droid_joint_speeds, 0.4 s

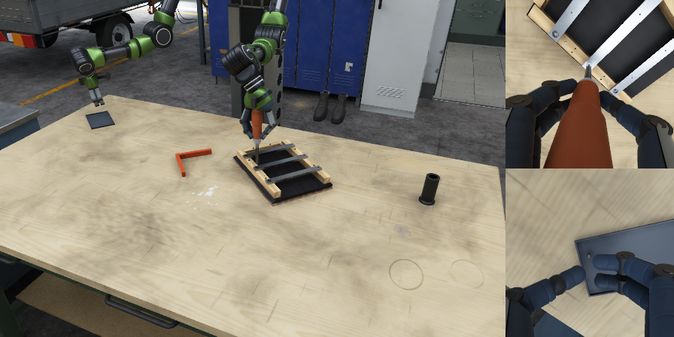R joints 27 24 65 -39 -108 -80, 477 -493 53, -12 9 -99, 72 69 -3, 7, tips 0 -13 130, 12 11 131, -12 11 131. L joints 5 38 63 -39 -92 -102, 697 341 173, 3 -1 -100, 5 100 -1, 19, tips 0 16 144, 12 -22 146, -12 -18 146. Torso joints 658. Base. Camera 1759 776 764, -78 -33 -53, -39 92 0

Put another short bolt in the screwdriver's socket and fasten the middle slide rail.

[0.00, 0.00, 0.00, 0.00, 0.00, 0.00, 0.94, 0.000, 0.000, 0.000, 0.000, 0.000, 0.000, 0.000, 0.000, 0.000, 0.00, 0.00, -0.05, 0.00, 0.04, 0.03, 0.97, 0.000, 0.000, 0.000, 0.000, 0.000, 0.000, 0.000, 0.000, 0.000, 0.000, 0.000, 0.000, 0.000]
